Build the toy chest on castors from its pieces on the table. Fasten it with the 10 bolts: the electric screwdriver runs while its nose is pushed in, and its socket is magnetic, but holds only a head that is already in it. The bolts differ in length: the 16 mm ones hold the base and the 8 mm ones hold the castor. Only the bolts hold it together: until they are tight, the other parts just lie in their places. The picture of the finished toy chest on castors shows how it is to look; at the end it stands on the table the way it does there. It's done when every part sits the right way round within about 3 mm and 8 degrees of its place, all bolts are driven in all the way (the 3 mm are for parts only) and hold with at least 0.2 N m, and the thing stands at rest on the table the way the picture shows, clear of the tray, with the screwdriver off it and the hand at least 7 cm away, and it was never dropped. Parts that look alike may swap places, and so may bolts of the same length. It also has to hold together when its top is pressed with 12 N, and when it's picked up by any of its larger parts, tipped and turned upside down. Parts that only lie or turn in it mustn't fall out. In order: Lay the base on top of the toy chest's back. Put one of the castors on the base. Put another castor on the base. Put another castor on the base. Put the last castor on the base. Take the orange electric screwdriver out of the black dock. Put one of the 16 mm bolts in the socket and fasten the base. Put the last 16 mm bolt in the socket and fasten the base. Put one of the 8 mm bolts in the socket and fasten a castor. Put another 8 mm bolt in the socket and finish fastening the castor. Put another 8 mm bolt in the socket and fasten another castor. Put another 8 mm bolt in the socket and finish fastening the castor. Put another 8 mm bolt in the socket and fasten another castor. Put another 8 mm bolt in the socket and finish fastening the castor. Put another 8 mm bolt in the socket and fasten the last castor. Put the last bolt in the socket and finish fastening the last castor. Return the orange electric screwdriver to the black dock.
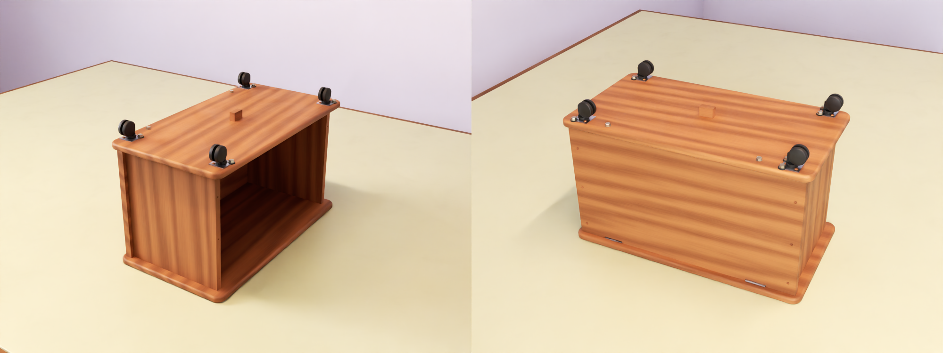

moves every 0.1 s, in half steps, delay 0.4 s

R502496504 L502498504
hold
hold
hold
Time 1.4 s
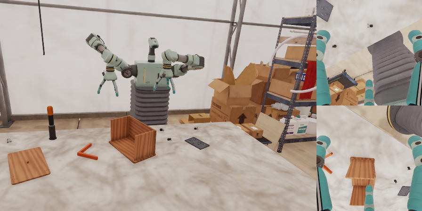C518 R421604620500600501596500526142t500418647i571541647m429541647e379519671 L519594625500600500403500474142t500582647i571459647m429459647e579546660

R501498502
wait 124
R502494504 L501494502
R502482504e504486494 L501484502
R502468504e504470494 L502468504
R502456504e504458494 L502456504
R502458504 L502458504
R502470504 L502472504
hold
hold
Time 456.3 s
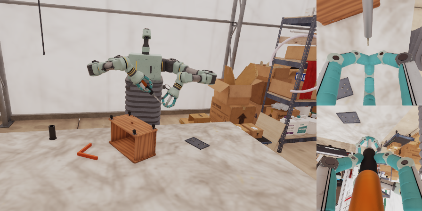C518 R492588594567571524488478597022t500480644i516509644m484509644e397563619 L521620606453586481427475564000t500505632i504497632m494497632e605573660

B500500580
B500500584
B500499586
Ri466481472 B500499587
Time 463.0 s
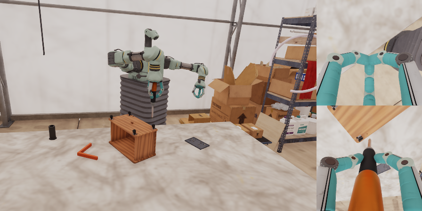C518 R499587549501600500542500591022t500480644i516509644m484509644e437540583 L589620675482586452404475490000t500505632i504497632m494497632e607573774

hold
hold
hold
hold
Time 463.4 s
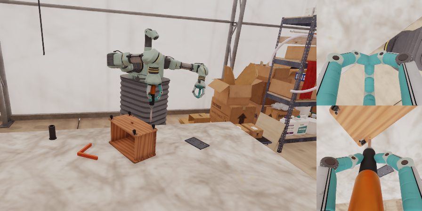C518 R498590548500600498544502590022t500480644i516509644m484509644e436542583 L590620675482586452404475490000t500505632i504497632m494497632e607573774

hold
hold
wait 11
Ri466481472
R499500503
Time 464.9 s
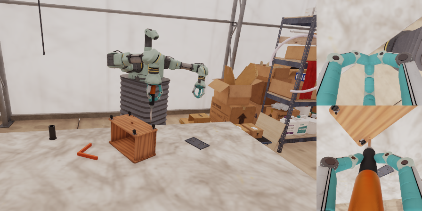C518 R498590548500600498544502590022t500480644i516509644m484509644e436542583 L590620675482586452404475490000t500505632i504497632m494497632e607573774

R499506503
R499516503
R500522504
R500522504
R502516504
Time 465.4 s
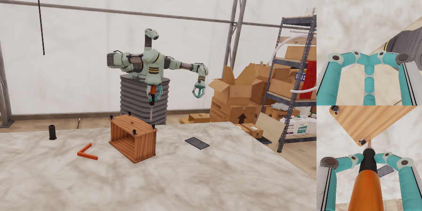C518 R498590548500600498544502590022t500480644i516509644m484509644e436542583 L590620675482586452404475490000t500505632i504497632m494497632e607573774

R502510504
R500506504
hold
R499500503
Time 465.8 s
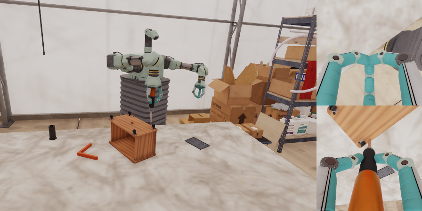C518 R498594548500600498544502590022t500480644i516509644m484509644e435544583 L590620675482586452404475490000t500505632i504497632m494497632e607573774

R499500503
R499500503
R499500503
hold
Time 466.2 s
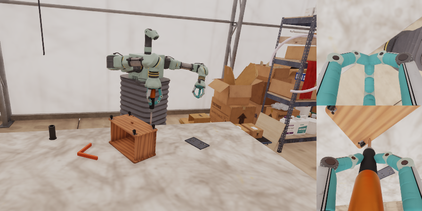C518 R498596548500600498544502590022t500480644i516509644m484509644e435545582 L590620675482586452404475490000t500505632i504497632m494497632e607573774

hold
hold
hold
hold
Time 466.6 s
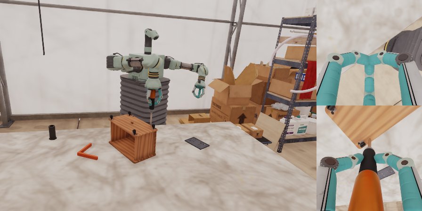C518 R498597548500600498544502590022t500480644i516509644m484509644e435546582 L590620675482586452404475490000t500505632i504497632m494497632e607573774

hold
hold
Re509512496
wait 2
R500496504
R500500504
R500504504
R500508504
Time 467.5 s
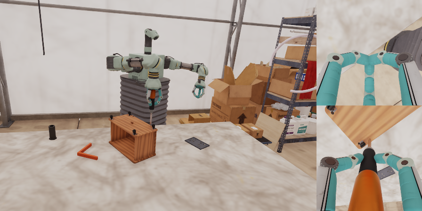C518 R498597548500600498544502590022t500480644i516509644m484509644e435547582 L590620675482586452404475490000t500505632i504497632m494497632e607573774

R500512504
R499514503
R498518501t500517491i478487485m522488486
R496524502501500502500t500503499i496498499m504498499
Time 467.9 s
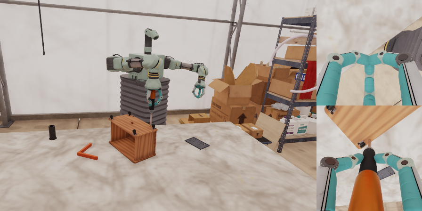C518 R498597548500600498544502590022t500480644i516509644m484509644e435548582 L590620675482586452404475490000t500505632i504497632m494497632e607573774

R496528500t500499500i501501500m499500500
R493530499503500503500t500498500i502501500m498501500
R492536497t500500499i499500500m500500499
R491540495t500499500i500501500m499501500
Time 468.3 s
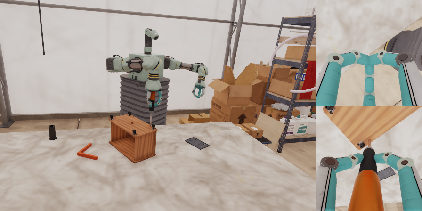C518 R498599548500600497544502590022t500480644i516509644m484509644e435549582 L589620675482586452404475490000t500505632i504497632m494497632e607573774

R490542496504500505500t500492501i508505501m492505501
R489544494502500506500t500489502i511507501m489507502
R489546494t500493501i507504501m494504501
R489546494t500499501m498501501
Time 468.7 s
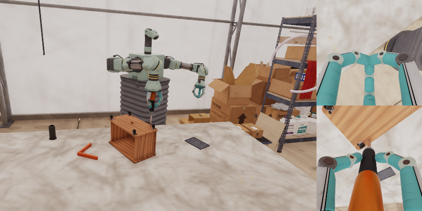C518 R498600549500600498544502590027t500477645i518510645m482510644e436549582 L590620676482586452404474490000t500505632i504497632m494497632e607573773

Rt500503501i497498501m502498501
R487548495t500503501m503498501
Rt500504500i497498500m503498500
Ri497498499m504498499
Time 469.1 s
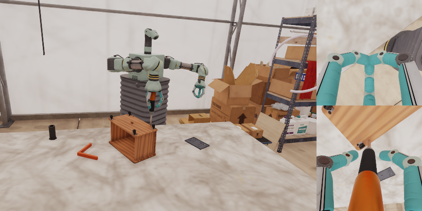C518 R498600548499600498544502590046t500468646i526516646m474515646e436549581 L590620676482586452404474490000t500505632i504497632m494497632e607573773

R488546496t500512496i487492494m513492494
Rt500519492i478487488m522487488
Rt500520491i476486486m524486486
Rt500527484i468482476m532482476
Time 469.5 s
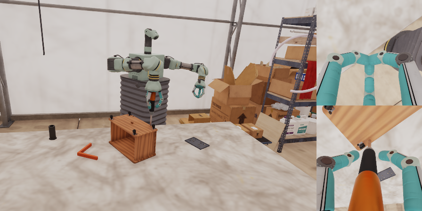C518 R498600548499600497543503590040t500471647i524514647m476514647e436549581 L590620676482586452404474490000t500505632i504497632m494497632e607573773

R488546496t500528483i467481474m533481474
hold
R488546496
hold
